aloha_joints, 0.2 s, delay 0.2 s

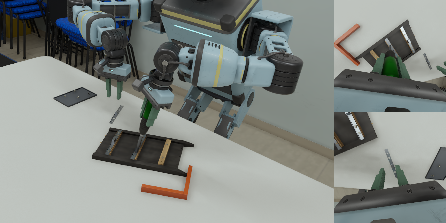R joints 121 35 -94 113 -91 86 -123, 454 -124 863, 0 0 -100, 36 -93 0, 30. L joints 123 36 -89 96 93 -79 42, 559 129 916, 11 -20 -97, -33 -93 15, 31. Torso joints 360. Base. Camera 1243 707 1461, -70 -51 -50, -63 77 8
[2.153, 0.628, -1.560, 1.683, 1.617, -1.375, 0.726, 0.28, 2.115, 0.603, -1.649, 1.969, -1.587, 1.504, -2.141, 0.27, 0.360, 0.000, 0.000, 0.000]

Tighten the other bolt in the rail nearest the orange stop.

[2.143, 0.623, -1.567, 1.677, 1.610, -1.367, 0.723, 0.00, 2.115, 0.603, -1.649, 1.964, -1.586, 1.504, -2.145, 0.27, 0.359, 0.000, 0.000, 0.000]
